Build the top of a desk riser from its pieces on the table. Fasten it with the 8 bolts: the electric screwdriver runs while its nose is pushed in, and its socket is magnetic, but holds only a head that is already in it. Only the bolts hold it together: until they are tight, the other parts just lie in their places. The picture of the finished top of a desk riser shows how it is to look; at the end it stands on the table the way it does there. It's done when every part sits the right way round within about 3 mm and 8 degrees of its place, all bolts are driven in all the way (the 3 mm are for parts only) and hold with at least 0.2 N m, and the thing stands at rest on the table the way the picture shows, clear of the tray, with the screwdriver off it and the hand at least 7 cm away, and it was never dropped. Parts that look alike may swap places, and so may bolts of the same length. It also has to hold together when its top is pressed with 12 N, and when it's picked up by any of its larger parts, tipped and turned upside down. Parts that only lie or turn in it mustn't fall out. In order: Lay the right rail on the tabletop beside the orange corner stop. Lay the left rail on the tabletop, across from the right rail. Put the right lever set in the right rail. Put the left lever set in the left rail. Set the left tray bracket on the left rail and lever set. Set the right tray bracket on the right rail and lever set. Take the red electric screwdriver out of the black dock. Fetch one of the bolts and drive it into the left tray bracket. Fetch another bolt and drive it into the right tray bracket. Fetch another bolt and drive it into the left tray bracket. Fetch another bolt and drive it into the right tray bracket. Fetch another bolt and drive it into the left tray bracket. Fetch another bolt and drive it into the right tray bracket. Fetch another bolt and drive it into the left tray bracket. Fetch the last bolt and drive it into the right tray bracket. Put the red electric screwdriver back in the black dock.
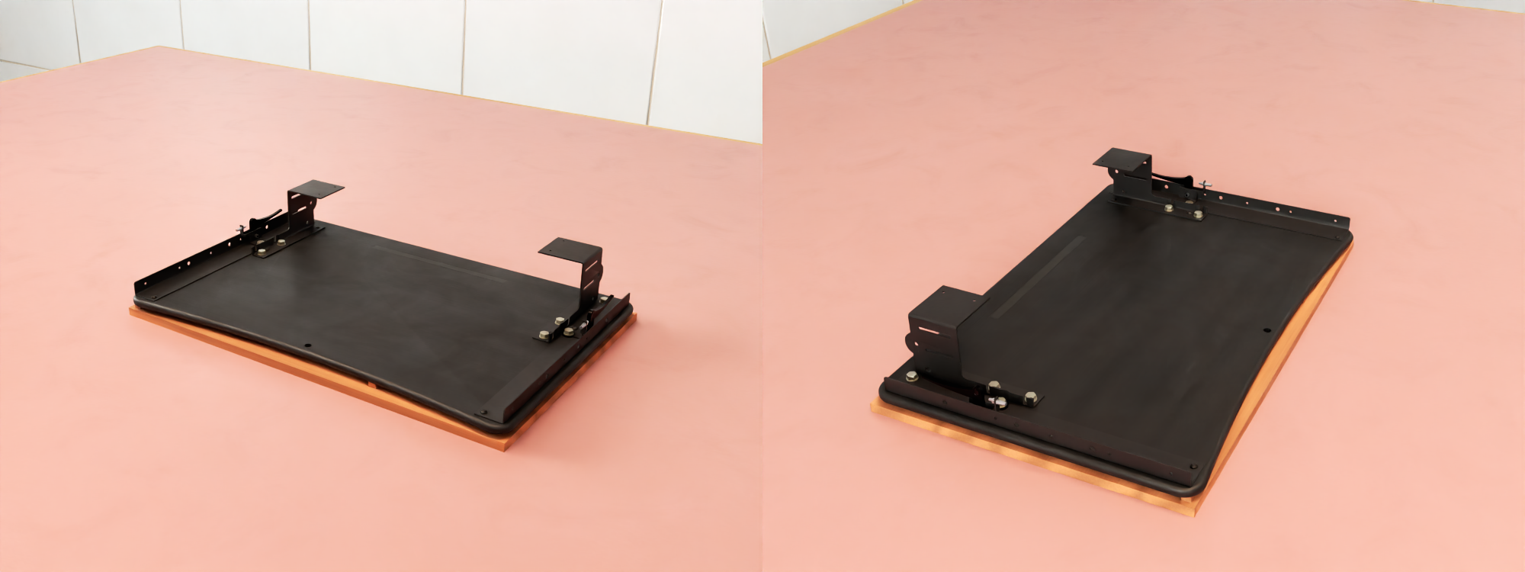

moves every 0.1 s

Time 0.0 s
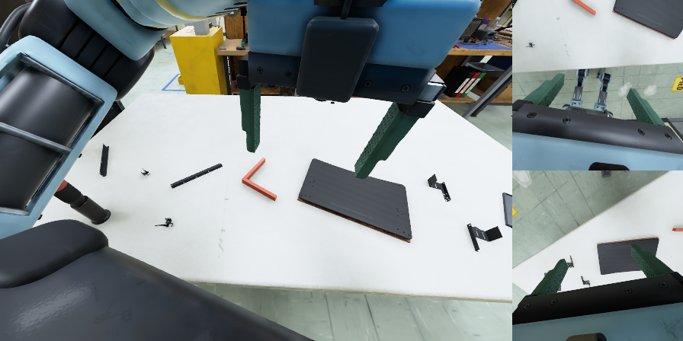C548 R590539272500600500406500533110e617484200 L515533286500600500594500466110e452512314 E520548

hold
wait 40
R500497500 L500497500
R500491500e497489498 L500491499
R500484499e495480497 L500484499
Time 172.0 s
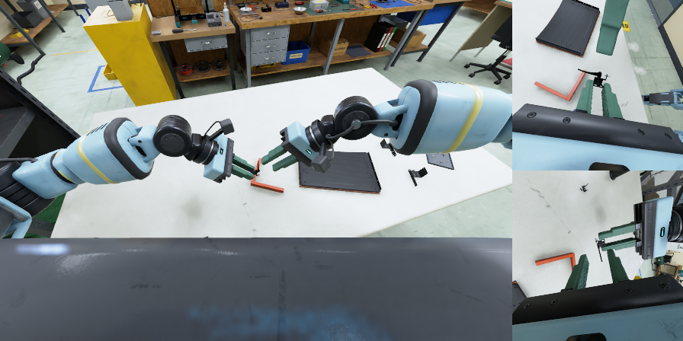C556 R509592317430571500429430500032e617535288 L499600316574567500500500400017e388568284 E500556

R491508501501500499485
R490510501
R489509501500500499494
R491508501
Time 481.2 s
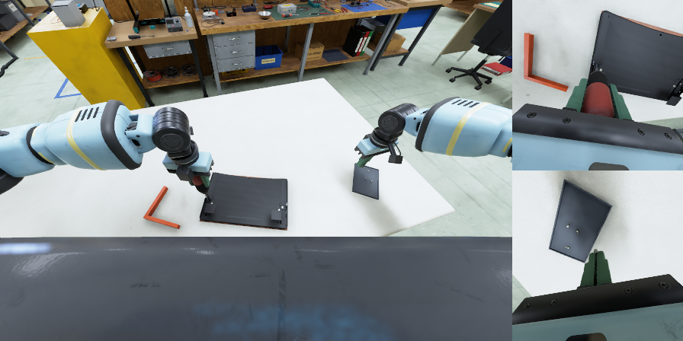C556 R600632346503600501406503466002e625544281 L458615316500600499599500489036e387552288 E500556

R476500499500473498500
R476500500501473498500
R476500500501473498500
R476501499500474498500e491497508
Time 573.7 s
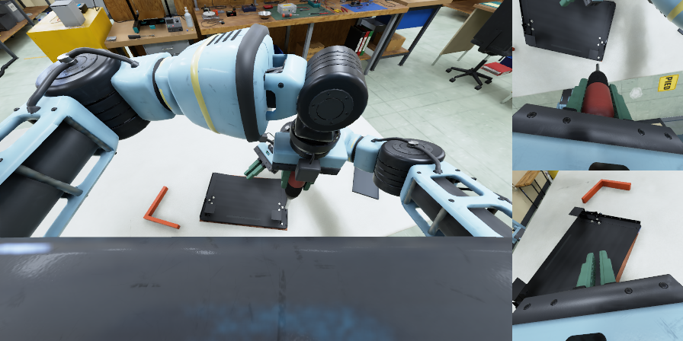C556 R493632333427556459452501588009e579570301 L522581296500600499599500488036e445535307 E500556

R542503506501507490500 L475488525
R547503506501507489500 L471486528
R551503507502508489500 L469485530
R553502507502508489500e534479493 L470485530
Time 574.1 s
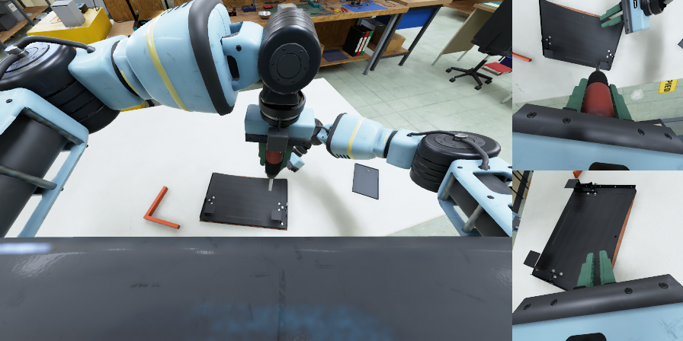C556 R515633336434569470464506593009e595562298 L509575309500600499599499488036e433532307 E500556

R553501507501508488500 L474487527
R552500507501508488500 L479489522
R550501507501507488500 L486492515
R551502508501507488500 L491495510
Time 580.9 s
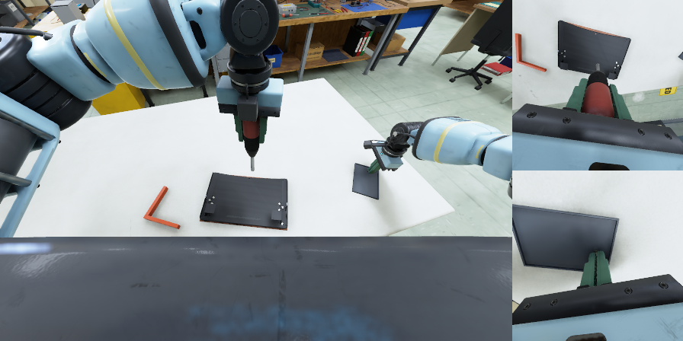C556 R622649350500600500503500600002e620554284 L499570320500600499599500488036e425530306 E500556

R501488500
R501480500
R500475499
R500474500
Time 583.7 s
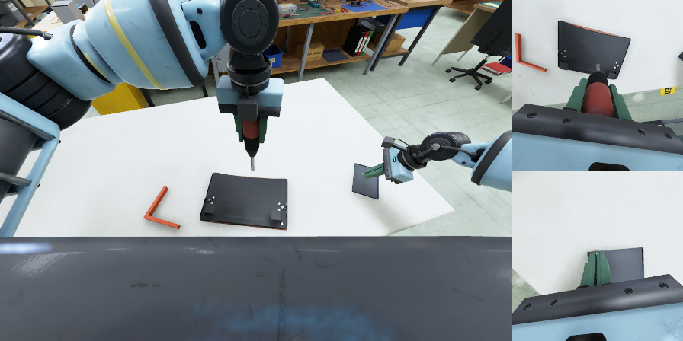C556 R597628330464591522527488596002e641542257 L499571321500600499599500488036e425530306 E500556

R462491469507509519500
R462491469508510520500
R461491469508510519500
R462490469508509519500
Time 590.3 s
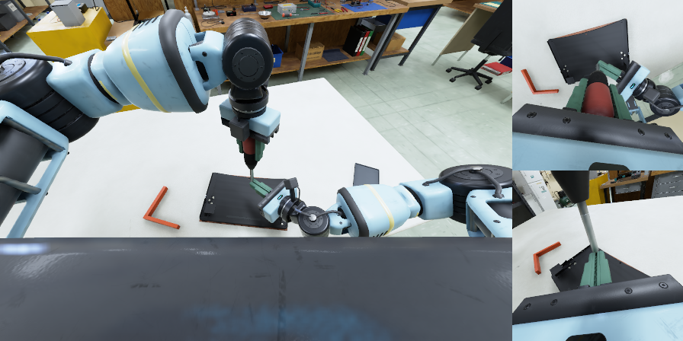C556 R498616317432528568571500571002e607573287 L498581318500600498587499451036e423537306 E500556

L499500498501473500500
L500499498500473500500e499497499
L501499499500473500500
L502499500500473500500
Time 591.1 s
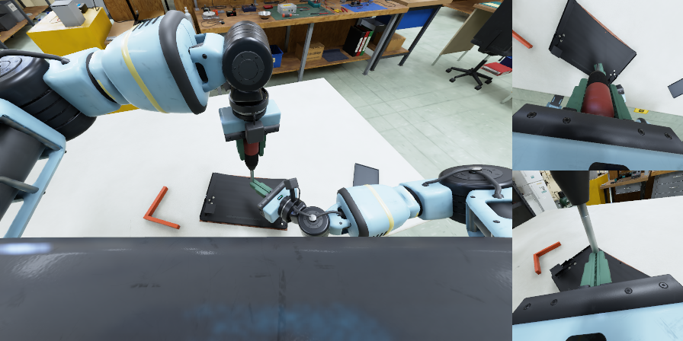C556 R498616317432528568571500571001e607573287 L498582318500600499595500532036e423536306 E500556

L500499500500473500500
L500498500500481500500
hold
hold
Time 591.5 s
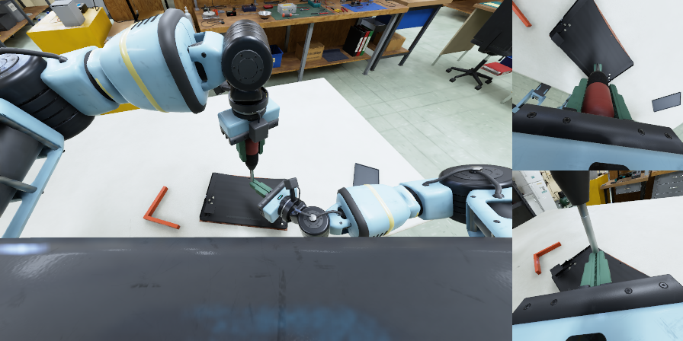C556 R498616317432527568571500571001e607573287 L498581318501600499585500552036e422535306 E500556

hold
hold
hold
hold
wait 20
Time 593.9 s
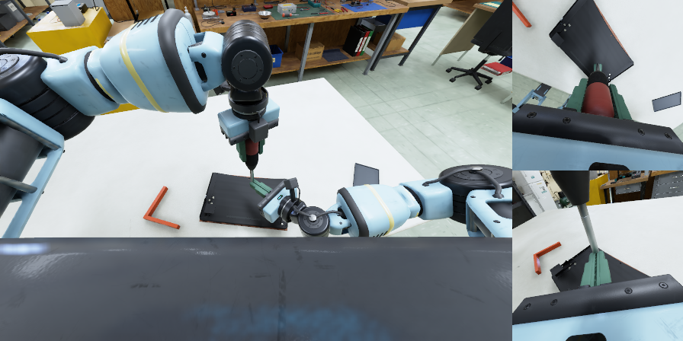C556 R498616317432527568571500571001e607573287 L498581318501600499586500552036e422535306 E500556

hold
hold
hold
hold
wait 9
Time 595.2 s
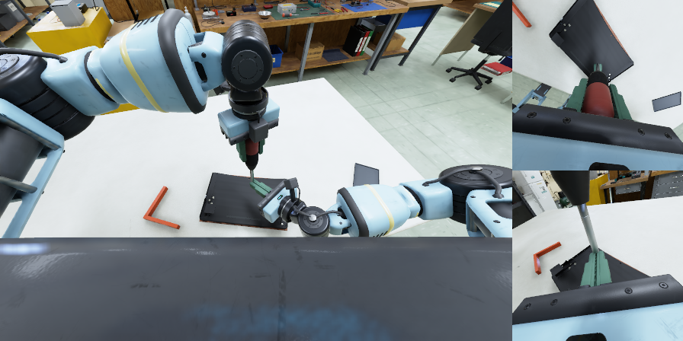C556 R498616317432527568571500571001e607573287 L498581318501600499586500552036e422535306 E500556

R500501500500500500514
R500501500500500500507
R500500500500500500504 L500498500
hold
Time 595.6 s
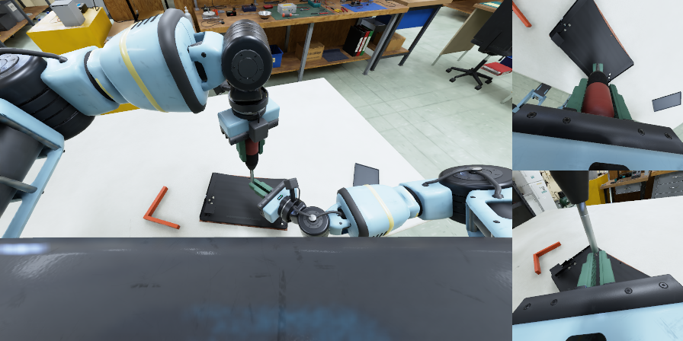C556 R498616317432527568571500571008e607573287 L498581318501600499586500552036e422535306 E500556

L500498500
R501499499 L500497499
R503499497 L500496499
R505499495 L499495500
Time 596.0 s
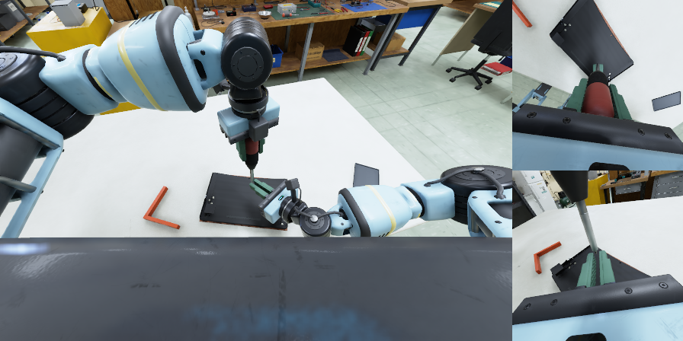C556 R498616317432527568571500571008e608573286 L498580318501600499586500552036e422535306 E500556

R507499494498500498500e504493500 L497495499500501500500
R505502495494500494500 L489498496500504500500
R502507498491500491500 L480502493500508500500
R499512501487500487500 L470509490500513500500
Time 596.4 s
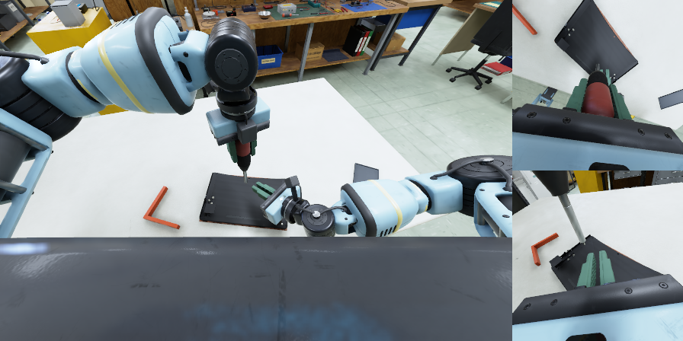C556 R500617315435538565571500571008e608569289 L493580316501600499589500546036e417535305 E500556

R497515503483500483500 L462513487500517500500
R495517504481500480500 L457517486500518500500
R494518504480500480500 L456518485500519500500e457509481
R496516503481500482500 L456519485499520500500
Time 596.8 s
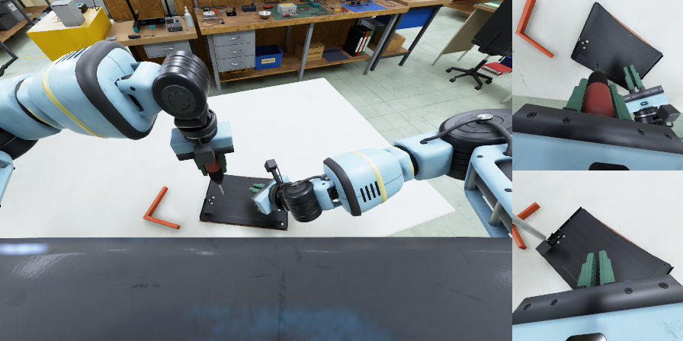C556 R498625317452573548570500571008e596553300 L473589309501600499599499516036e400540298 E500556

R498513503484500484500 L457518486500519500500
R499509502489500488500 L462520487500517501500
R499506500492500492500e480482506 L468523488500514501500
R500503500 L478525491499510500500
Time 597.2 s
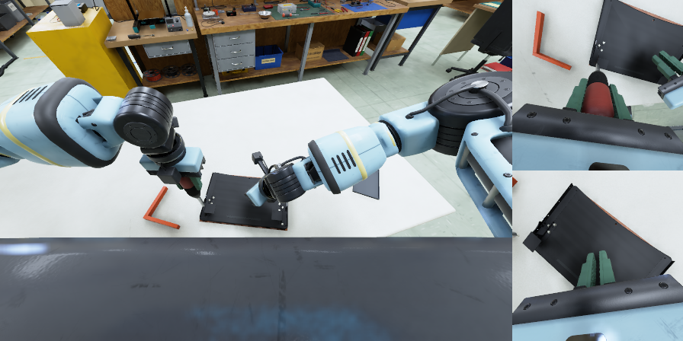C556 R498629318464586536570500571008e584542305 L459597304500600499600499494036e384545287 E500556

L488525495500506500500
L495524497
L499519499
L500513499e501503500
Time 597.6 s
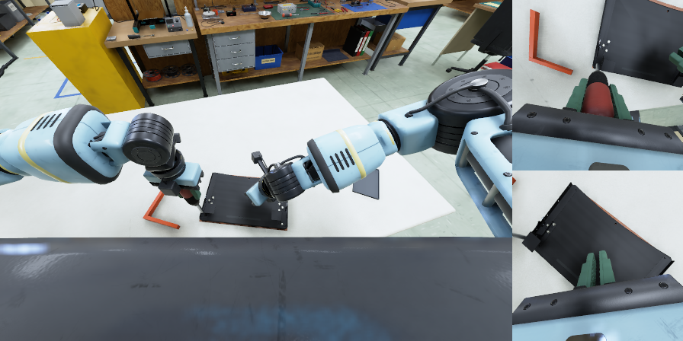C556 R498629318464587535570500571008e583541305 L455609303500600499599499489036e381551283 E500556

L500506500
L500502500
hold
hold
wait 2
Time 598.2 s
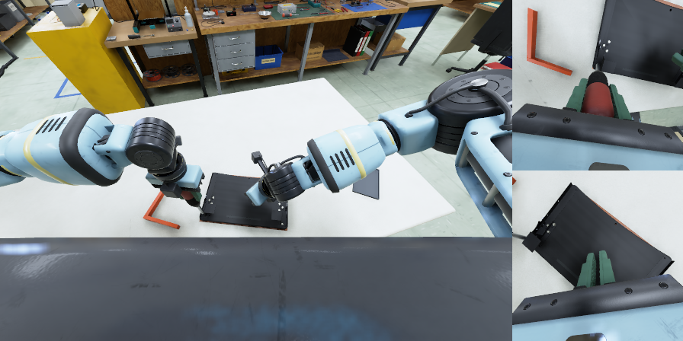C556 R498629318464586535570500571008e583541305 L455610303500600499599499489036e381551283 E500556

hold
hold
hold
hold
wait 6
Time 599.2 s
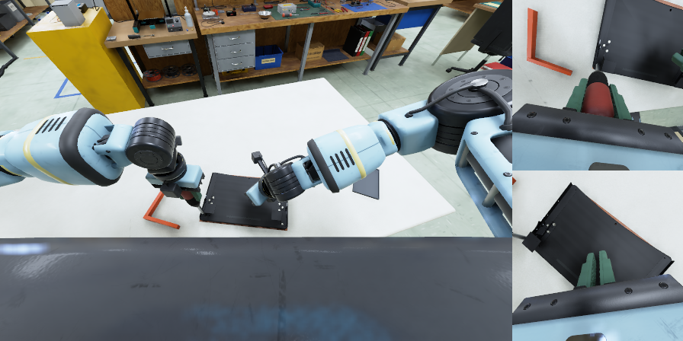C556 R498629318464586535570500571008e583541305 L455610303500600499599499489036e381551283 E500556

hold
hold
hold
hold
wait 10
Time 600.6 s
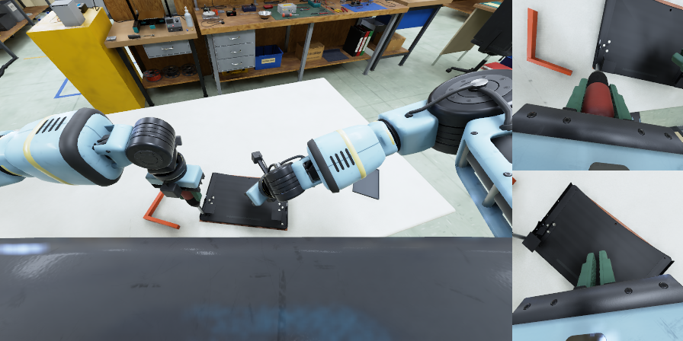C556 R498629318464586535570500571008e583541305 L455610303500600499599499489036e381551283 E500556

hold
hold
hold
hold
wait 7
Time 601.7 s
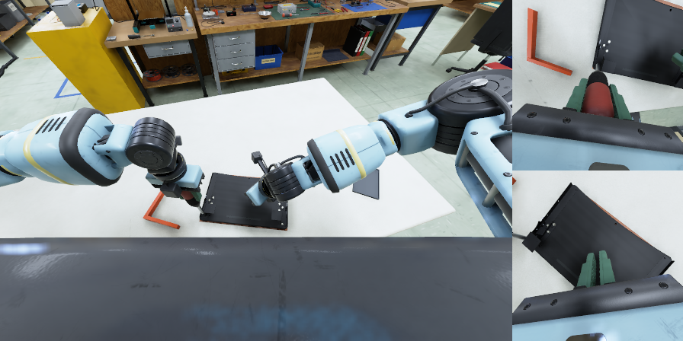C556 R498629318464586535570500571008e583541305 L455610303500600499599499489036e381551283 E500556

hold
hold
hold
hold
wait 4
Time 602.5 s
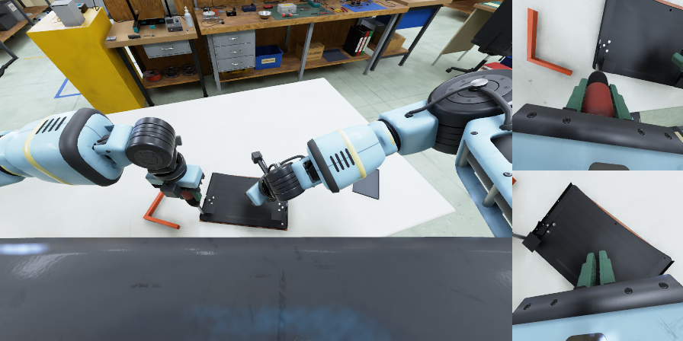C556 R498629318464586535570500571008e583541305 L455610303500600499599499489036e381551283 E500556

hold
hold
hold
hold
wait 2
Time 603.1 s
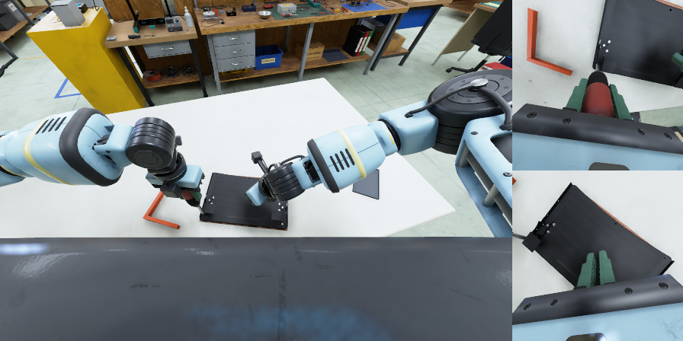C556 R498629318464586535570500571008e583541305 L455610303500600499599499489036e381551283 E500556

hold
hold
hold
hold
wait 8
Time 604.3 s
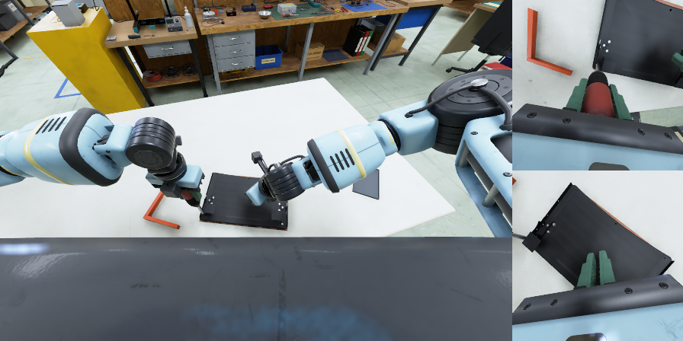C556 R498629318464586535570500571008e583541305 L455610303500600499599499489036e381551283 E500556

hold
hold
hold
hold
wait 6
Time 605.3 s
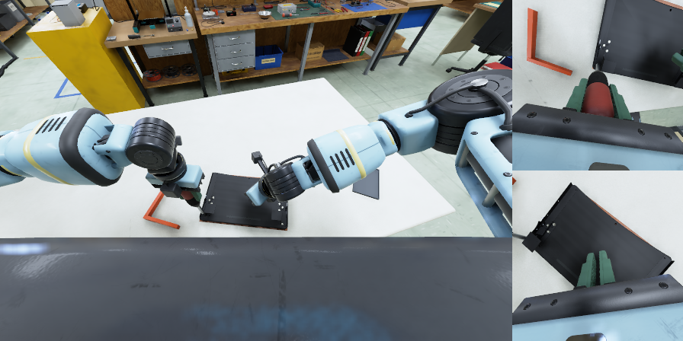C556 R498629318464586535570500571008e583541305 L455610303500600499599499489036e381551283 E500556

hold
hold
L501500499
L503501497
L504501495
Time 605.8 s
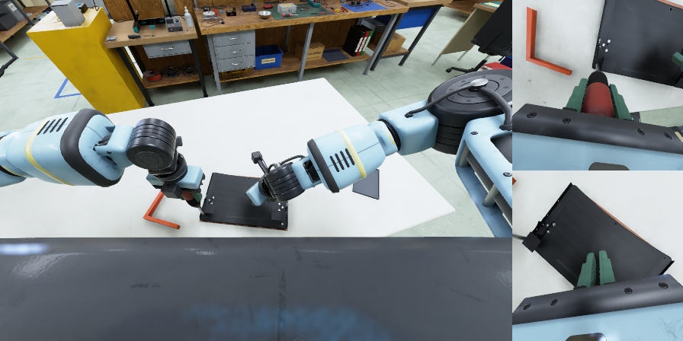C556 R498629318464586535570500571008e583541305 L456611302500600499599499489036e381551283 E500556

L503501496
L501501498
L500501500
hold
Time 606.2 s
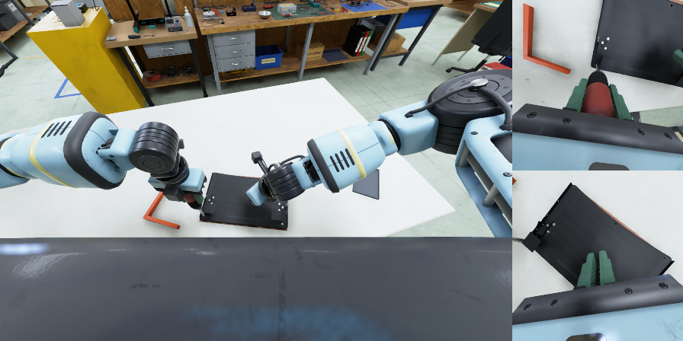C556 R498629318464586535570500571008e583541305 L456612301500600499599500489036e381552284 E500556

L500500500
hold
hold
L500499500
hold
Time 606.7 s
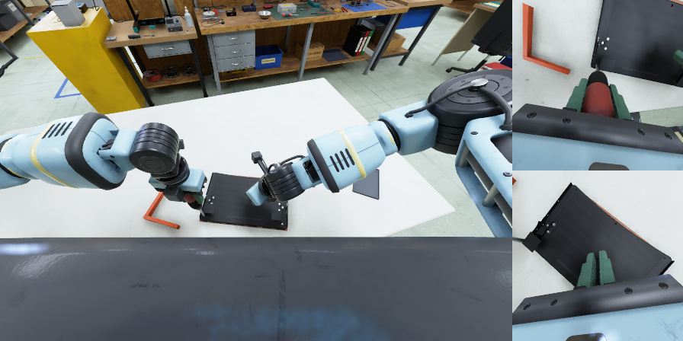C556 R498629318464586535570500571008e583541305 L456612301500600499599499489036e381552284 E500556

L500500501
hold
L500500500
L500500499
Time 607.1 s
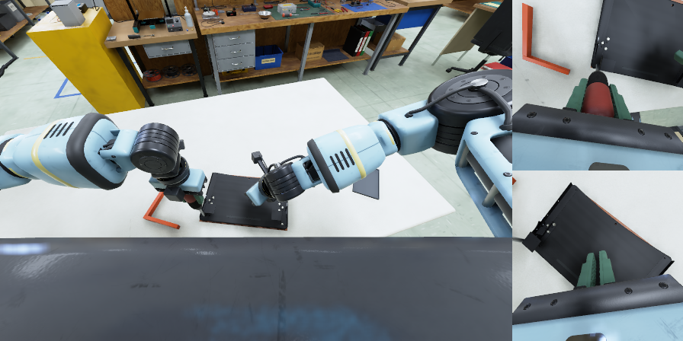C556 R498629318464586535570500571008e583541305 L456612301500600499599499489036e381552284 E500556

L500501499
L500501500
L500501500
hold
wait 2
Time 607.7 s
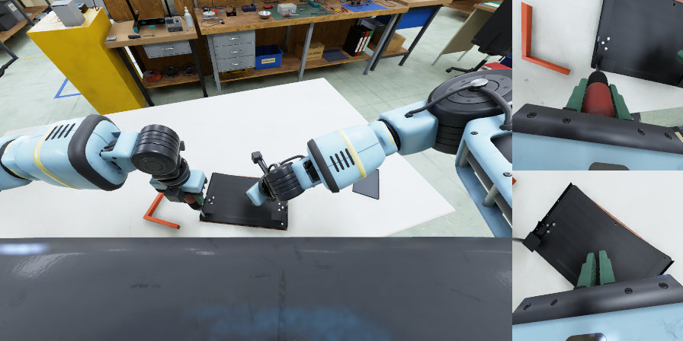C556 R498629318464586535570500571008e583541305 L456613301500600499599500489036e381553284 E500556

hold
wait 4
R500501500 L500501500
R500503501 L500502500
R500506501 L500503501
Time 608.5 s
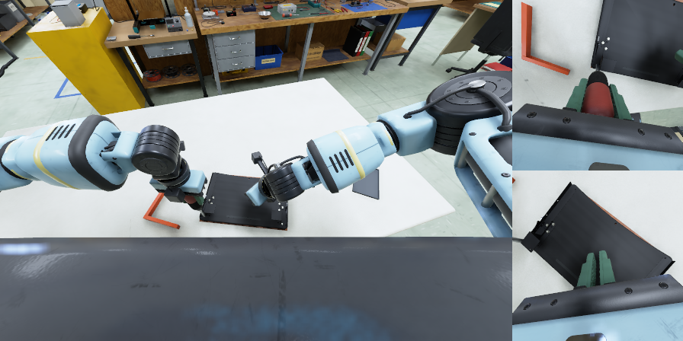C556 R498630318464586536570500571008e583542305 L456613301500600499599500489036e381553284 E500556

R499511501 L500504501
R498516501 L500504500
R498520502 L500504500
R499520502 L500504500
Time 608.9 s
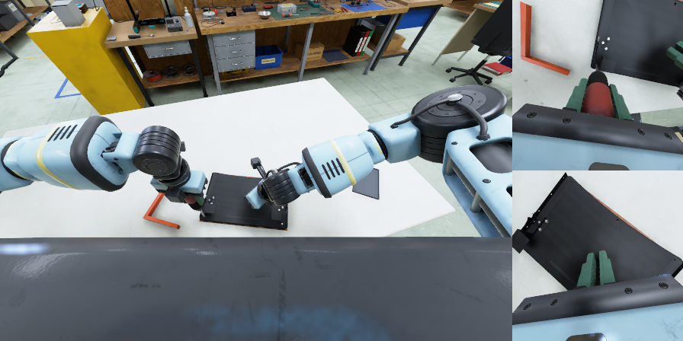C556 R497637319464587535570500571008e582547305 L456614301500600499599500489036e381553284 E500556

R499518501
R499515501
R499512501 L500504500
R499508501
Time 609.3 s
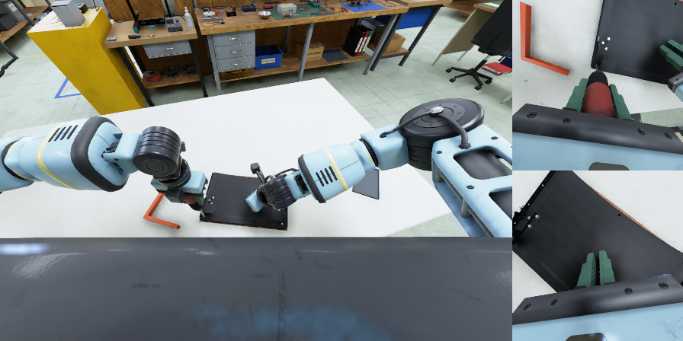C556 R497643319465587535570500571008e580552305 L456614301500600499599500489036e382553284 E500556

R499505501
R500504501
R500505501
R501506501
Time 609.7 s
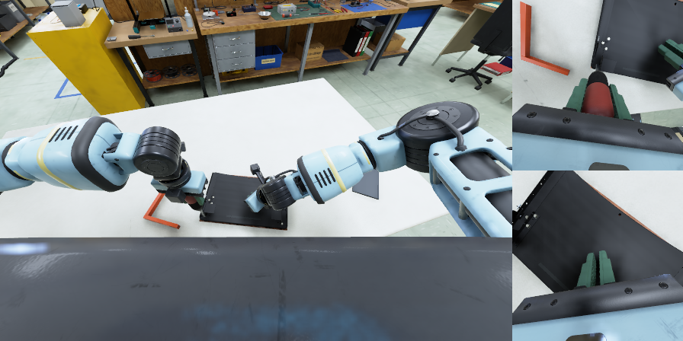C556 R496644319464586536570500571008e580554305 L456614302500600499599500489036e381553284 E500556

hold
hold
L500503501
hold
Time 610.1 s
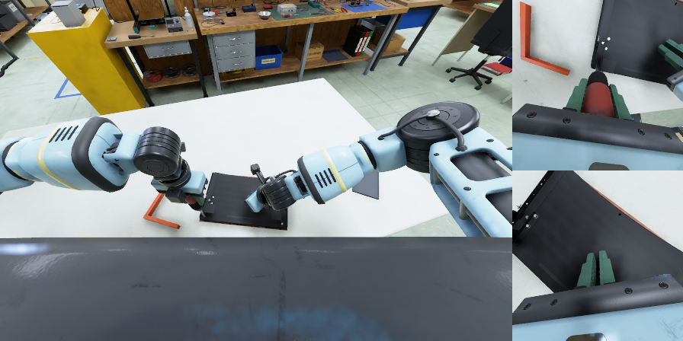C556 R496644319464586536570500571008e580554305 L456614301500600499599500489036e381553284 E500556

L500504501
hold
hold
hold
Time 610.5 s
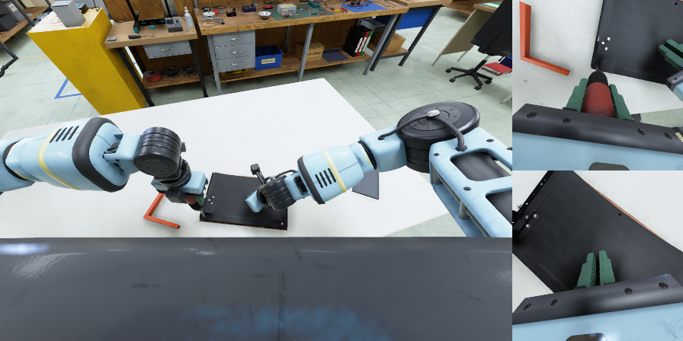C556 R496644319464586536570500571008e580554305 L456615302500600499599500489036e382554284 E500556

hold
hold
hold
hold
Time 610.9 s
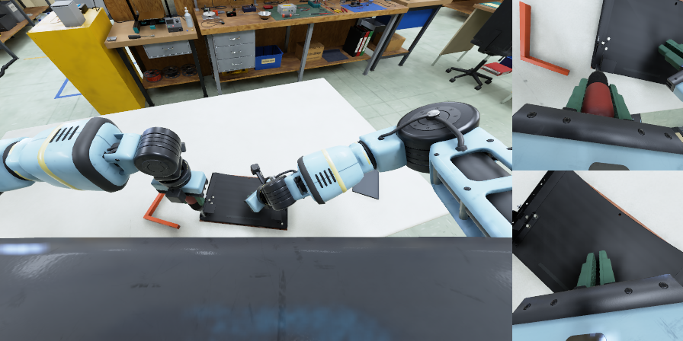C556 R496644319464586536570500571008e580554305 L456615302500600499599500489036e382554284 E500556

L500504500
hold
hold
hold
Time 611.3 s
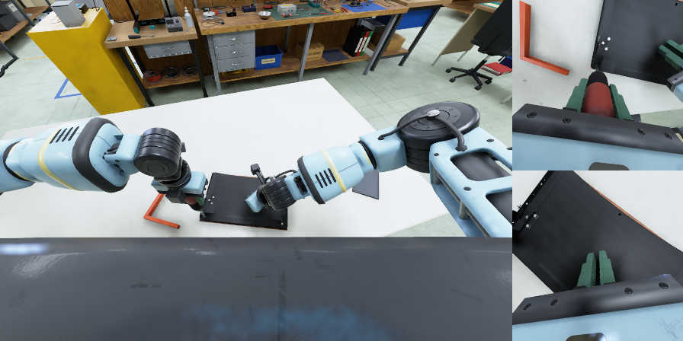C556 R496644319464586536570500571008e580554305 L456615301500600500599500490036e381554284 E500556

hold
hold
hold
hold
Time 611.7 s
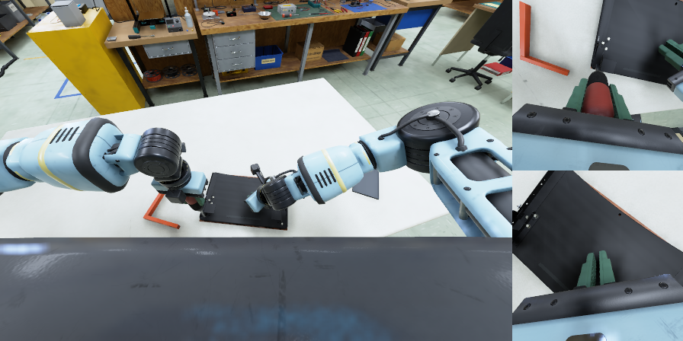C556 R496644319464586536570500571008e580554305 L456615301500600500599500489036e382554284 E500556

hold
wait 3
L500502501
R500506500 L500501501
L500499500
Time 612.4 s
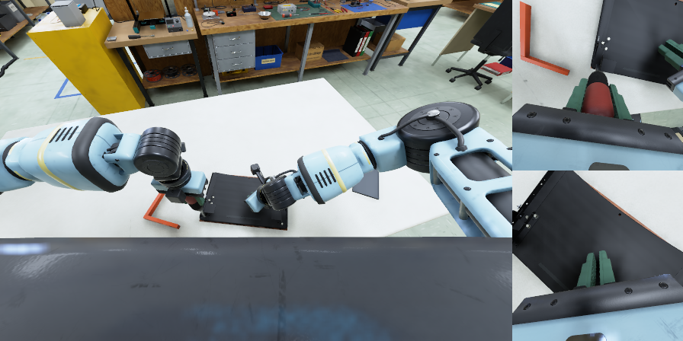C556 R496644319464586536570500571008e580554305 L456614301500600499599500489036e382553284 E500556

L500497500
R500506501 L500495500
L500491501
L499483501
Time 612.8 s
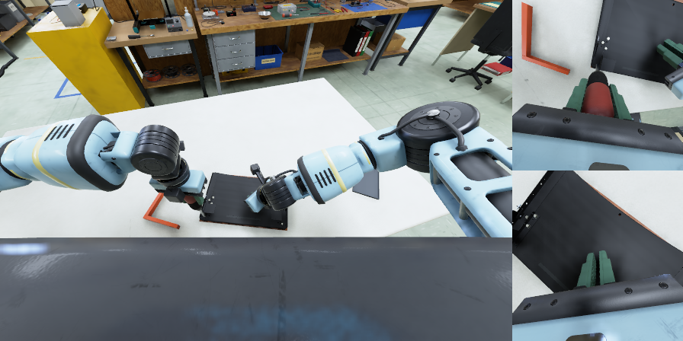C556 R496644319464586536570500571008e580554305 L456612301500600499599500489036e381553284 E500556

L498477501
R500505501 L499470502
R500504501 L499466502e500481502
R500498500 L499460502
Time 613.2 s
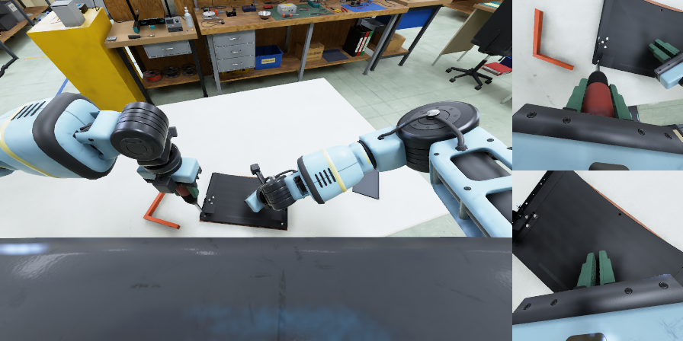C556 R496644319464586536570500571008e580553305 L456602301501600499599499489036e381546284 E500556

R501491500 L499456501
R502480499 L500461500
R505473497499501500503 L501470500
R508472497499502499500 L501483500
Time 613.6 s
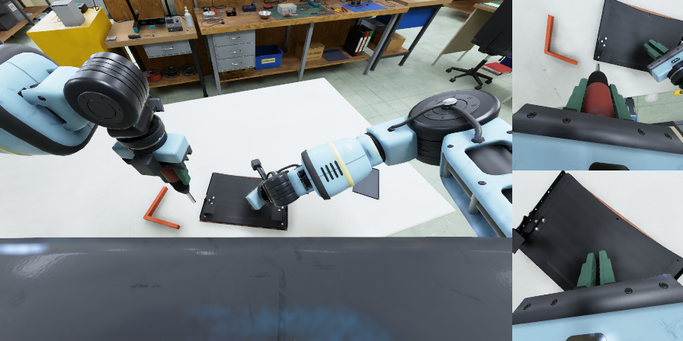C556 R497638319464586535571500571008e582547305 L455585302500600499599499489036e381538284 E500556

R512473498498502499503 L500494500
R516478498497503499500
R519483499497504498503
R521488499496505498500
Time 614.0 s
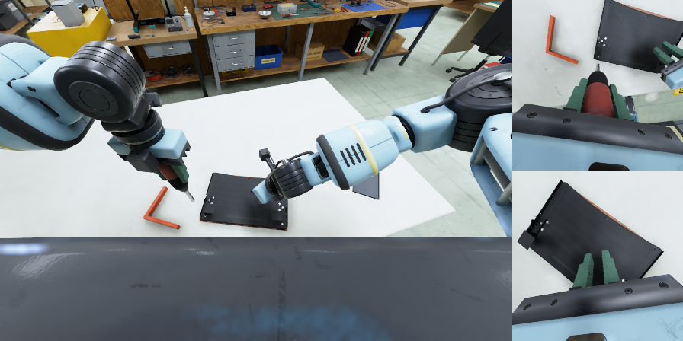C556 R504626318468588534574501567017e588538304 L455582302500600499599500489036e381538285 E500556

R522490500496505498503
R522490500496505498500
R522489499496505498503
R521489499496505498500
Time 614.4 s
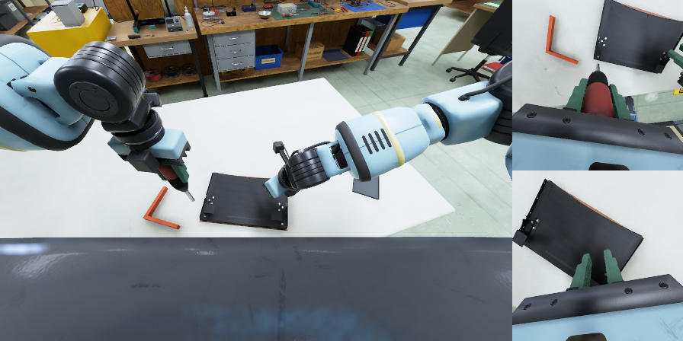C556 R514621318473591531579503561023e595531301 L455582302500600499599500489036e381538285 E500556

R520489500496505498503
R521489500496505498500
R522489499496505498503
R522489499496505498500
